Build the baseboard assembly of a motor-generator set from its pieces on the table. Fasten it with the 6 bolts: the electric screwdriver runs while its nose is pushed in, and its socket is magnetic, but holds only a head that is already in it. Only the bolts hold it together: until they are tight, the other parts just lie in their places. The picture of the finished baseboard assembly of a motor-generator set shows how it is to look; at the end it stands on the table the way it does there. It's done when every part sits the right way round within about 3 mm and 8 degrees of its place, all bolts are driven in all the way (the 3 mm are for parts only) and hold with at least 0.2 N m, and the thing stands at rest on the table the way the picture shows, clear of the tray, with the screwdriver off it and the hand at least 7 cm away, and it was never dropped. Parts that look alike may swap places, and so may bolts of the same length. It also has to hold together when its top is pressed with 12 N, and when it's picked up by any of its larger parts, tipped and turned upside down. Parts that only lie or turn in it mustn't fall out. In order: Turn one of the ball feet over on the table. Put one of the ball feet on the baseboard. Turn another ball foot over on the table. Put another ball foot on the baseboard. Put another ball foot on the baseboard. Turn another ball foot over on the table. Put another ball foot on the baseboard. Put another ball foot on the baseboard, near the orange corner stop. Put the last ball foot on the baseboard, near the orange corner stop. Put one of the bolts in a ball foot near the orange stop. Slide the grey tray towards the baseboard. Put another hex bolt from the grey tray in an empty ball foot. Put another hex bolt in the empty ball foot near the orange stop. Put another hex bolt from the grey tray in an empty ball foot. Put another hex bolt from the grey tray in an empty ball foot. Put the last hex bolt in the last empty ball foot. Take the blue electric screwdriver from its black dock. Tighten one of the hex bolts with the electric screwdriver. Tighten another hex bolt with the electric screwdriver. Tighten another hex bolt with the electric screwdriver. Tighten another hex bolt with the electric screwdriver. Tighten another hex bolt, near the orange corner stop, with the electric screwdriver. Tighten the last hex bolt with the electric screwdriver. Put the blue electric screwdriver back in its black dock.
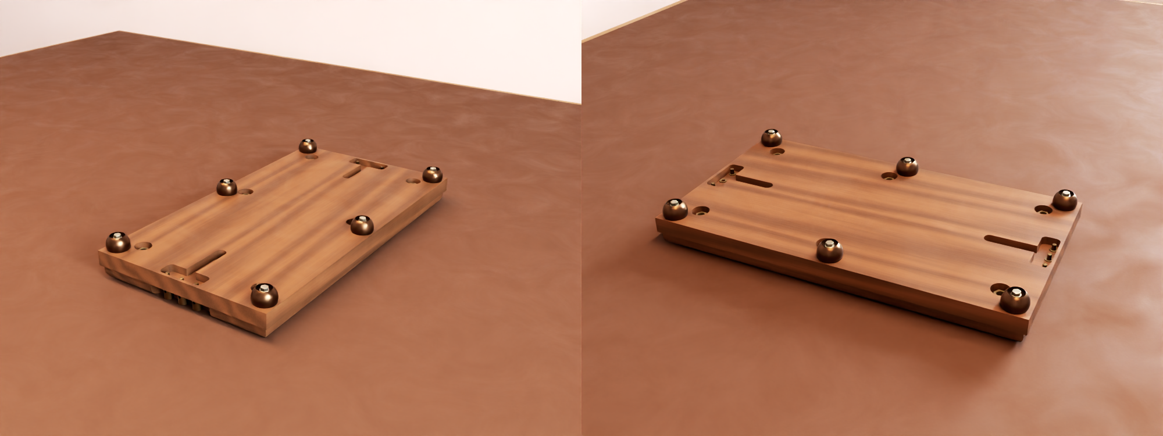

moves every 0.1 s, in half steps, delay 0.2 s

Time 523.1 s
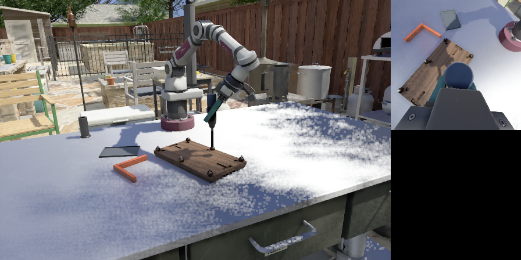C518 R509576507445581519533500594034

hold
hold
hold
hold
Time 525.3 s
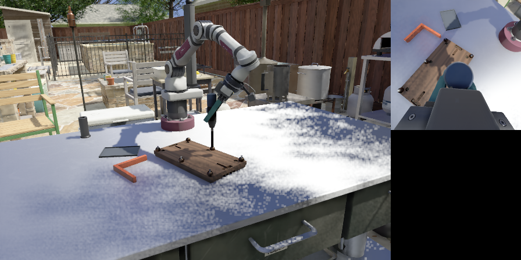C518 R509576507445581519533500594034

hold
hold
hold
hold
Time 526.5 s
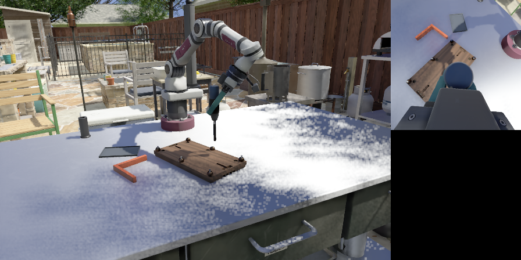C518 R513568502442581508513499599034

R554496430500438500500
R559496427498438499500
R558498428498442499500
R554502433498450499500
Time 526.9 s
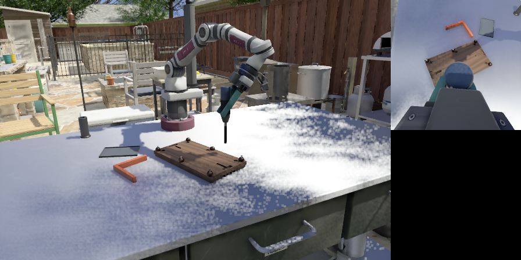C518 R523567488444581484471498596034

R539508452498464499500
R524516473498478499500
R512514489
hold
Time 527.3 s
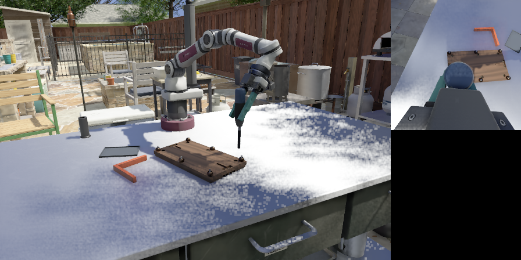C518 R533568476451581468444499583033

hold
hold
R500500500
hold
hold
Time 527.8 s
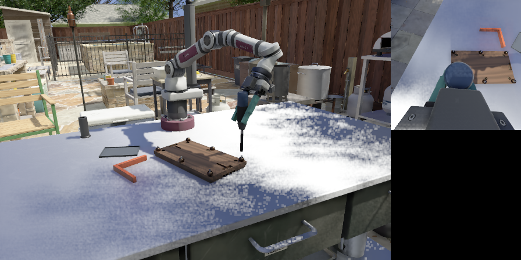C518 R534570476452581467442499581034

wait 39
R502502501
R503510500
R503512500
R500510500
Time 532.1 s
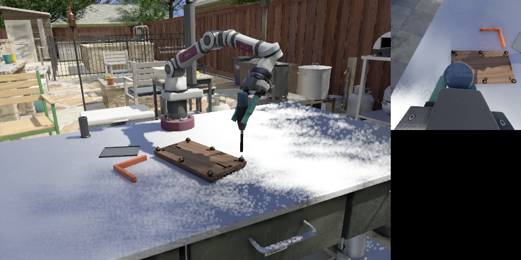C518 R534570476452581467442499581034

R500508500
R500506500
R500504500
R502502501
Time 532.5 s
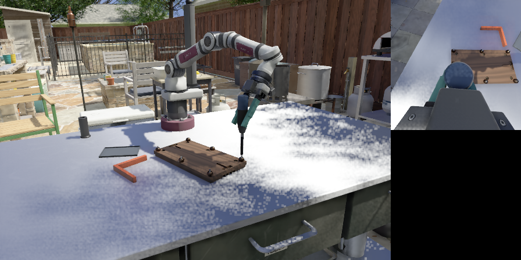C518 R534573476452581467442499581034

R502500501
R500500500
hold
R500502500
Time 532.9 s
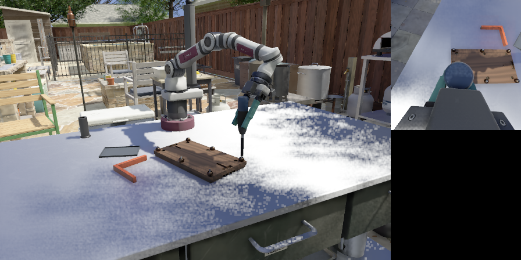C518 R534574476452581467442499581034

hold
R499500502
R497498500
hold
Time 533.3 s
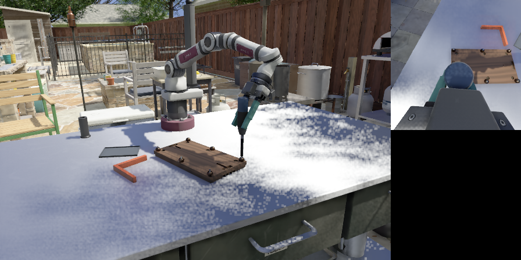C518 R534574476452581467442499581034

hold
R500500500
hold
hold
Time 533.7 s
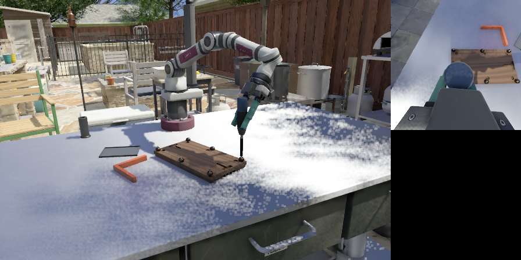C518 R534574476452581467442499581034

hold
hold
hold
hold
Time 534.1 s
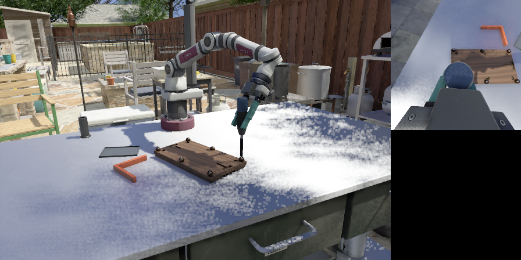C518 R534574476452581467442499581034

hold
hold
hold
hold
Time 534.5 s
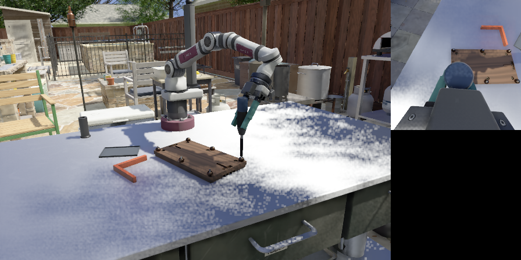C518 R534574476452581467442499581034

hold
hold
hold
R503500500
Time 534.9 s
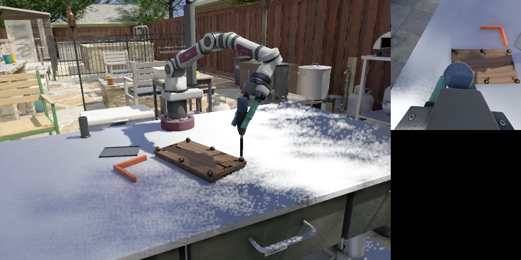C518 R534574476452581467442499581034

hold
R503498500
hold
R500500500
hold
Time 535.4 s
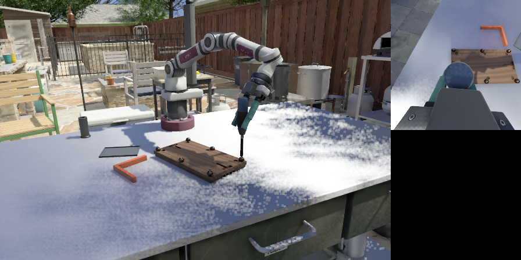C518 R534574476452581467442499581034

R500502500
R500504500
R500506500
R498508499
R498508499
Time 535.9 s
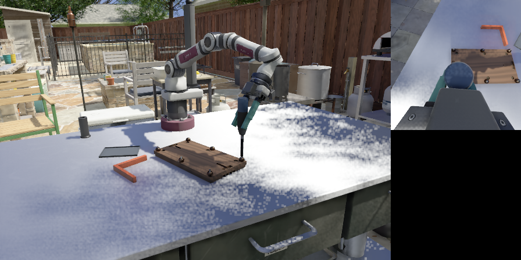C518 R534575476452581467442499581034

R498508499
hold
R500506500
R500506500
